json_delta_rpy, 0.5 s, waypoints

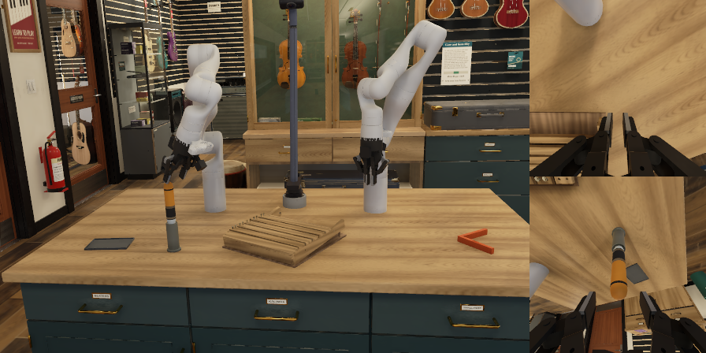R 519 -335 264, -25 -43 -87, 87 -50 0, 61. L 296 294 195, 0 -1 -100, 50 87 -1, 14. Camera 2002 176 633, -96 -14 -24, -14 99 -4

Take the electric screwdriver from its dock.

{"right": {"position": {"x": -4.9, "y": -8.8, "z": -15.9}}, "left": {"position": {"x": 0.5, "y": -0.2, "z": 0.4}, "rotation": {"roll": 0.3, "pitch": 0.2, "yaw": 0.1}}}
